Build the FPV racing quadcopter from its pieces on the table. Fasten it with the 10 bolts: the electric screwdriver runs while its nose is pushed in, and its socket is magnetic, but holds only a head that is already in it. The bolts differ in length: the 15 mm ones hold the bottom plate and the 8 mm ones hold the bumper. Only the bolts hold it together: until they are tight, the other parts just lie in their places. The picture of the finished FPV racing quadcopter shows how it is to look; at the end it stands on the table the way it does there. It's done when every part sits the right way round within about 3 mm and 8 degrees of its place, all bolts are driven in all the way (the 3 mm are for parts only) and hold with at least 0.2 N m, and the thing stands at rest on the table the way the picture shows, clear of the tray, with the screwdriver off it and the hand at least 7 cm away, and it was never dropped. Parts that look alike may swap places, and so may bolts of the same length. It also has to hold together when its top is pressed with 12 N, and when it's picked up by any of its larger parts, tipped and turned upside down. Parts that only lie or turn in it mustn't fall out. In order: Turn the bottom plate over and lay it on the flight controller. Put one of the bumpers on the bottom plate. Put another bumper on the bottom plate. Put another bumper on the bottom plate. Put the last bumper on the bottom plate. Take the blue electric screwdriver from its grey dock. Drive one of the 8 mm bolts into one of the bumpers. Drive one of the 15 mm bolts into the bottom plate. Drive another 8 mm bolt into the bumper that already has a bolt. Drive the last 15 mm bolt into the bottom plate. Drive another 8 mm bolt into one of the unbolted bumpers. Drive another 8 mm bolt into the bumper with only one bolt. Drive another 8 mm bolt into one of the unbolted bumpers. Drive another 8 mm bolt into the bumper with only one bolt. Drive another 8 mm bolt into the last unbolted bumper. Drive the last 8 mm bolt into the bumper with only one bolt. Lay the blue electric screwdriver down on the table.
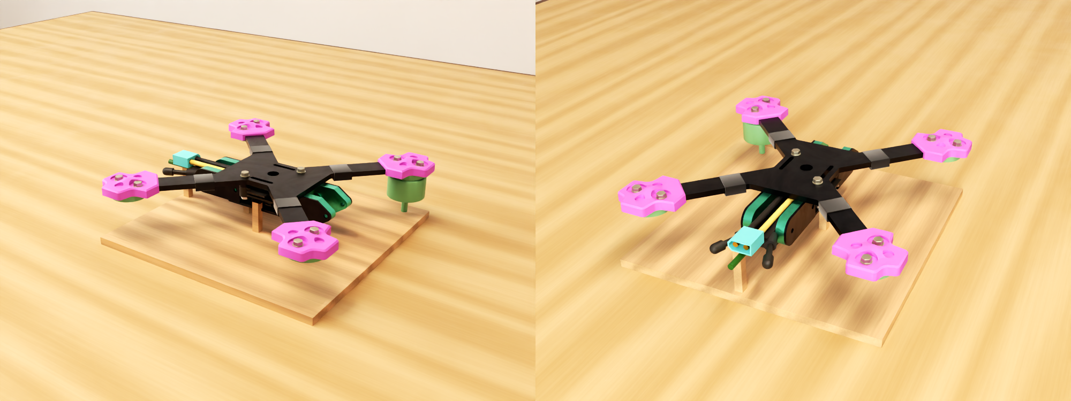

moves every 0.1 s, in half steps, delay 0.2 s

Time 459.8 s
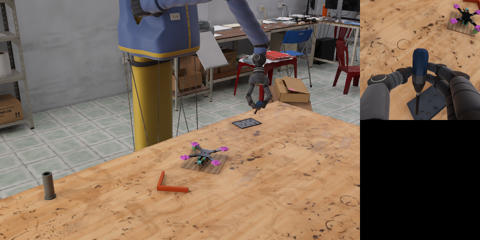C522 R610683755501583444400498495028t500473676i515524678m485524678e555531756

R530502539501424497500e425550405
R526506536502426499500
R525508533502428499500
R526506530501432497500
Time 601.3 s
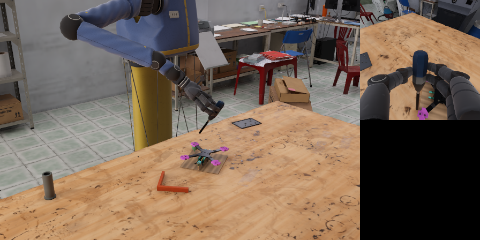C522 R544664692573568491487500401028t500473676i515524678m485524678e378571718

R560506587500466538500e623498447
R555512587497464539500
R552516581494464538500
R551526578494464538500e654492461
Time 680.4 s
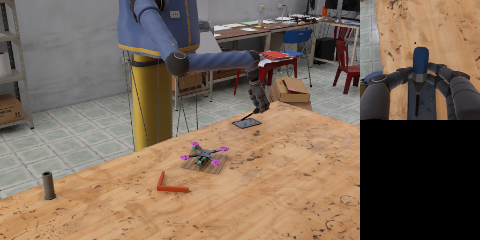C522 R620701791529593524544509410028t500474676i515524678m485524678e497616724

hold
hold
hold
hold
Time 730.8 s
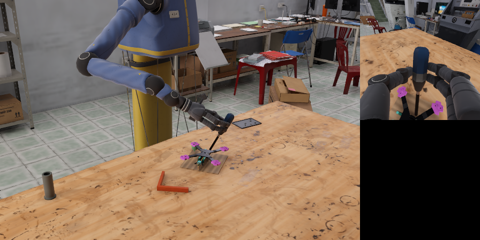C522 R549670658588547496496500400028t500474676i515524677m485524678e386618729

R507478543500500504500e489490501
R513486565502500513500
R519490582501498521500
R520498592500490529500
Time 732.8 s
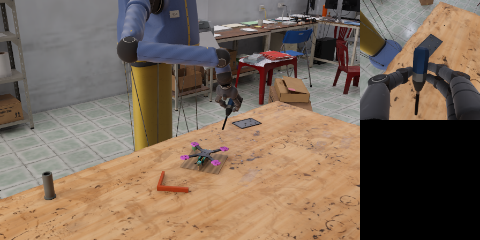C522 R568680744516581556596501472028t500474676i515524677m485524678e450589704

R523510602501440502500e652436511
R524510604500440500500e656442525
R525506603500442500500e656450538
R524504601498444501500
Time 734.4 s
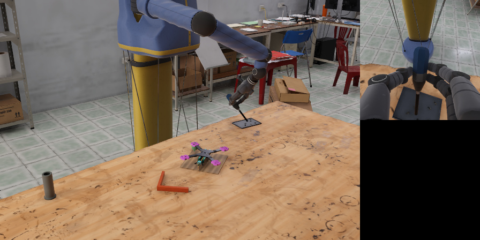C522 R581693797459581542572501569028t500474676i515524677m485524678e527568727

hold
hold
hold
hold
hold
Ri500482494
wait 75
Rt500524491
hold
hold
R504498503
R509502505498502501500
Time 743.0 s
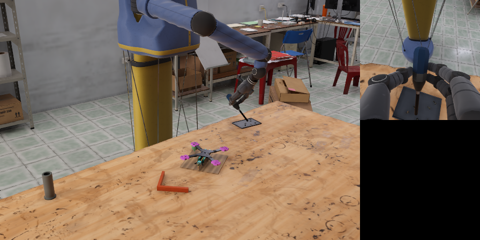C522 R581693797459581542572501569028t500474676i515524677m485524678e527568726

R513506505497504499500
R513506505499506498500
R512504501
R509504496e510500506
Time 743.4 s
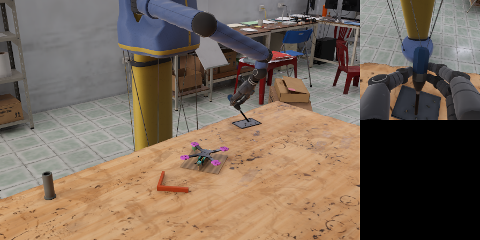C522 R584695797460581543574501567028t500474676i515524677m485524678e528570727

R510504493
R507502492
R506500495
R504498498
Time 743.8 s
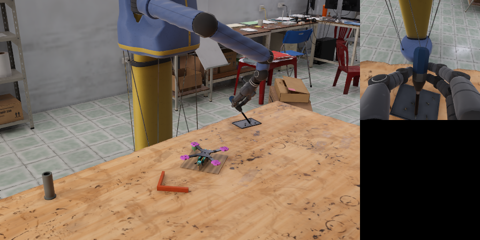C522 R586696796461581543574501567028t500474676i515524677m485524678e529570728

R504498500
R506498499
R505500497
R504502498
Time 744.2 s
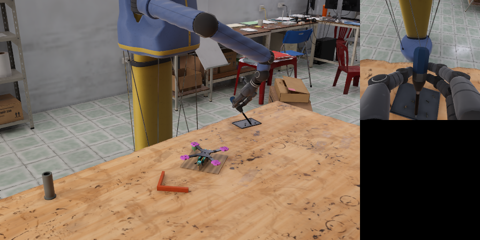C522 R587697795461581543574501567028t500474676i515524677m485524678e530570729

R501504502497500499500
R497504504494500496500
R497504504493500495500
R500504500496500495500
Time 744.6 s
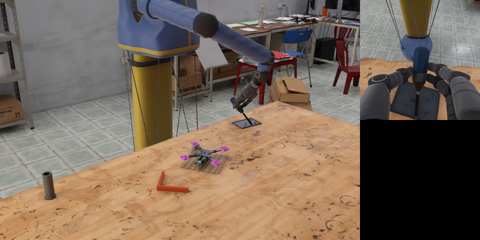C522 R587698795462583541574501567028t500474676i515524678m485524678e530570729

R501504502496502495500
R501504502493502495500
R499506503492500493500
R497508504489500492500
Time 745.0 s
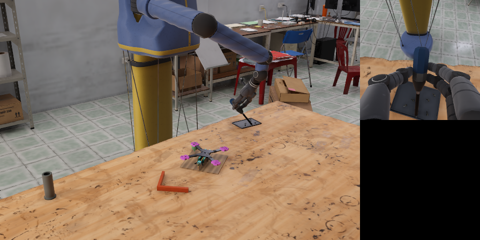C522 R587700795465586538575501567028t500474676i515524678m485524678e528570727

R496510506489500492500t500523491
R497510508491500491500
R496504506493502495500
R496496506
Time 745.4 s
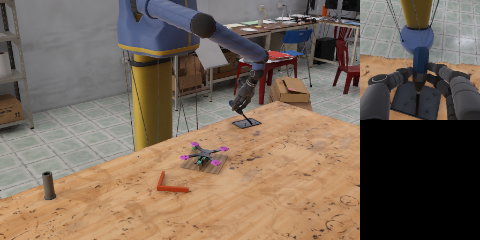C522 R586702796469589533574501567028t500474676i515524678m485524678e527571726

R495490507
R492486511
R490482516
R491482522e502492499
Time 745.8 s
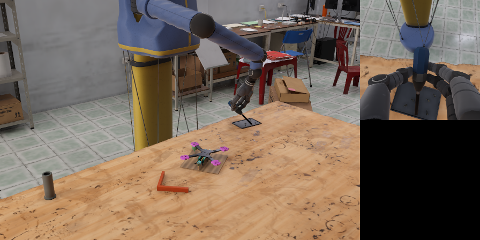C522 R585701797470590531575501566028t500474676i515524678m485524678e526570725

R492484526
R496488529
R499492521
R499496512
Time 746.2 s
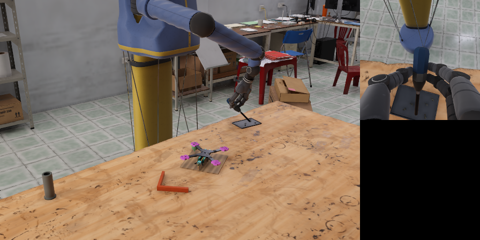C522 R583699802471590531575502566028t500474676i515524678m485524678e526569725

hold
hold
R501496502
hold
hold
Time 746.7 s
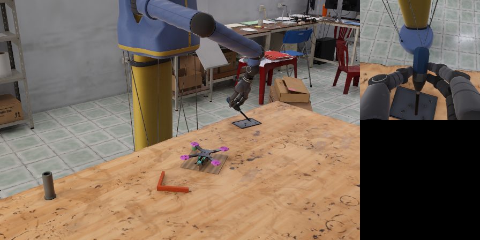C522 R583699803470590531575502566028t500474676i515524678m485524678e526569726

hold
hold
hold
hold
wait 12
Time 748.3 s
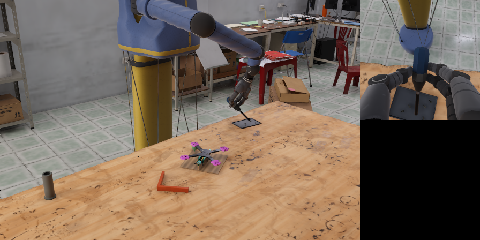C522 R583699803470590531575502566028t500474676i515524678m485524678e526569726

hold
hold
hold
hold
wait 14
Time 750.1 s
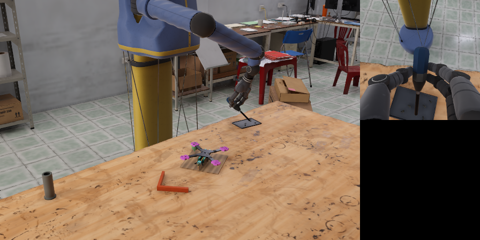C522 R583699803470590531575502566028t500474676i515524678m485524678e526569726

hold
hold
hold
hold
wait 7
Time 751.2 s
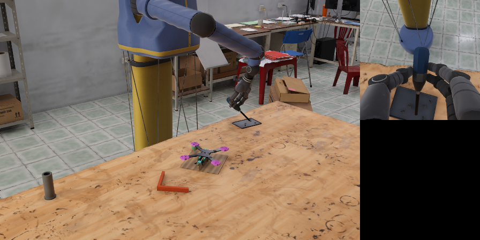C522 R583699803470590531575502566028t500474676i515524678m485524678e526569726

hold
hold
hold
hold
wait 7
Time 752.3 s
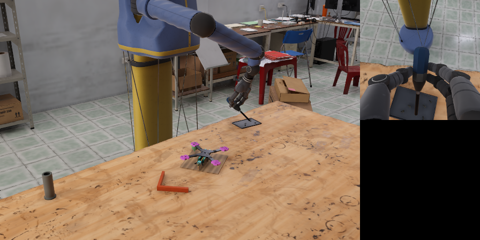C522 R583699803470590531575502566028t500474676i515524678m485524678e526569726

hold
hold
hold
hold
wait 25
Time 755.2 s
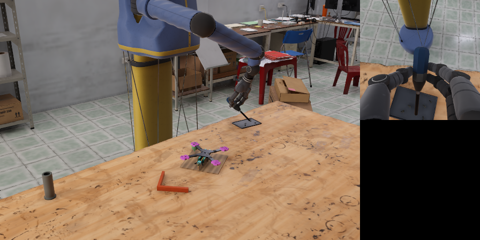C522 R583699803470590531575502566028t500474676i515524678m485524678e526569726

hold
hold
hold
hold
hold
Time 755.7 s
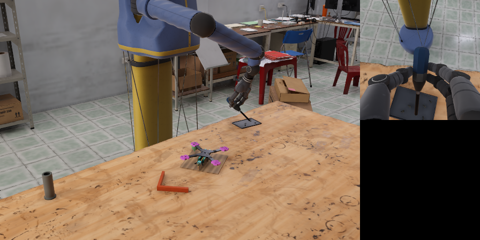C522 R583699803470590531575502566028t500474676i515524678m485524678e526569726

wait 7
R499494503
R499484503
R498470501
R496456495
R491448491500504500500
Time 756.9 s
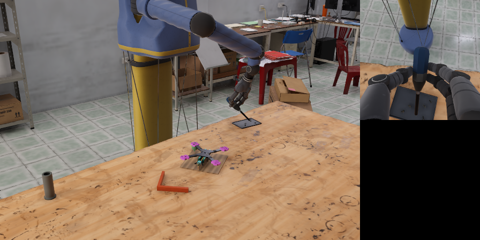C522 R583697803470590531575502566028t500474676i515524678m485524678e526568725

R490442483500514500500e463470474
R490438478500526500500
R486424471500536500500
R477414467500544500500e401472446
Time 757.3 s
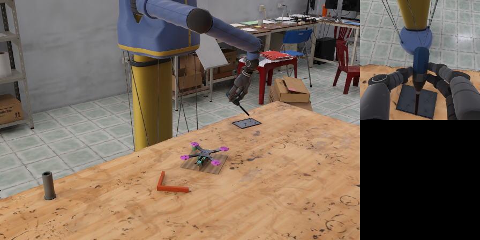C522 R581685799474590534581501558028t500474676i515524678m485524678e518561719

R470406457500550500500
R465412450502550499500
R461426437503550501500e366482452
R458442427501550502500
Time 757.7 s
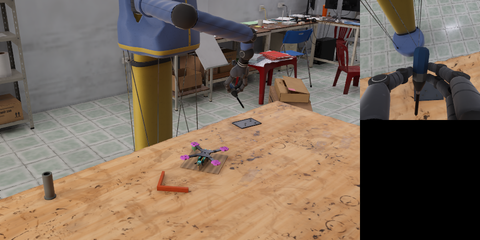C522 R575667790488591540596501528028t500474676i515524678m485524678e494556708

R455460420501550502500
R453472416502550499500e356502474
R450484411506550499500
R450492411512550497500e344516491
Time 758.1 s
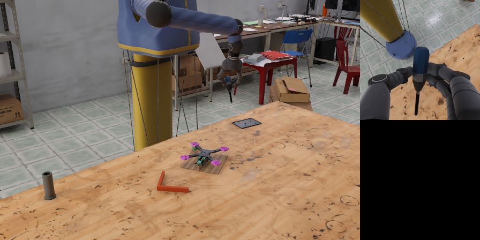C522 R567659776501590543600501496028t500474676i515524678m485524678e464554701

R448500414517548494500e339518498
R450492415520548490500
R448494416522548490500
R448488414520548486500
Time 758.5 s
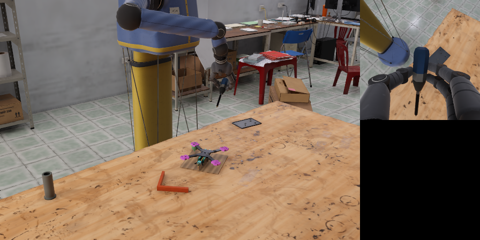C522 R557658757520586547592501461028t500474676i515524678m485524678e431558700

R445496413519548484500
R444500412518550482500
R443502410516550479500
R443500410516550477500
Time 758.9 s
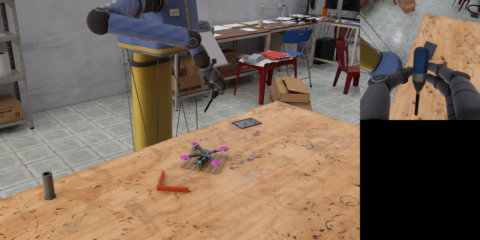C522 R547657738544576548573501431028t500474676i515524678m485524678e398563708

R442498412513550476500
R445498413510552475500
R447500417508552474500
R450502420505552473500
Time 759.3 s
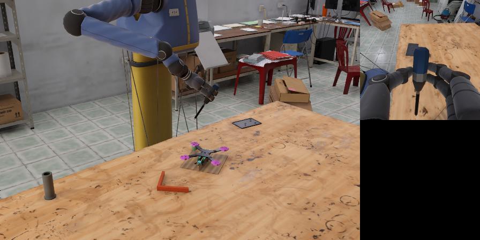C522 R535657719570562534543501410028t500474676i515524678m485524678e371565721

R451502421502552472500
R452502419500552473500
R452500414498552472500
R453500412497548470500
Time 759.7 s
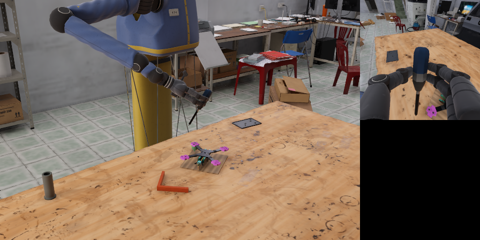C522 R523658698589545502503499400028t500474676i515524678m485524678e357563731

R450500411495534471500
R450502411494516474500
R450502411494506474500
R450500411493502472500
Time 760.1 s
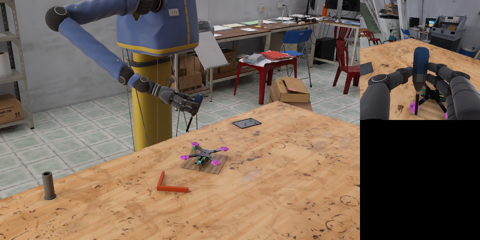C522 R513658677594527480479499402028t500474676i515524678m485524678e355564733

R451502413492502475500e533538475
R454506418493502477500
R463508431494502478500
R477516462495500485500
